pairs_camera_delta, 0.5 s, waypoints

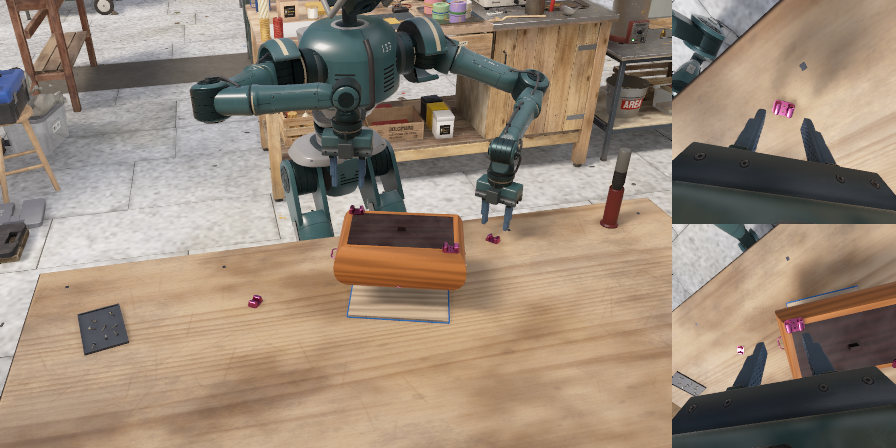R 28 -99 1531, 2 85 53, 99 5 -12, 50. L 423 -5 1769, 3 85 52, 80 29 -52, 50. Base. Camera 994, -3 -85 -53

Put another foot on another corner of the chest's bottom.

L: position x=+0 y=+40 z=+22 rotation rx=+0.2 ry=+1.6 rz=+1.1 | base forward=+0 left=+0 turn_left=+0.0
